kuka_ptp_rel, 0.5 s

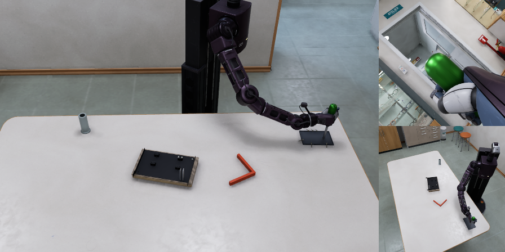R joints 42 23 -58 51 22 32 114, 648 -51 162, 27 96 9, 95 -28 13, 0, tips 30 53 86, 16 30 58, 5 29 58, -8 26 55, -18 25 53. Torso joints 686. Base. Camera 819 -1646 1328, -39 64 -66, 85 53 1

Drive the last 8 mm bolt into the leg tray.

PTP_REL {A1 1.21, A2 5.09, A3 -5.48, A4 1.57, A5 -2.14, A6 6.16, A7 6.86}
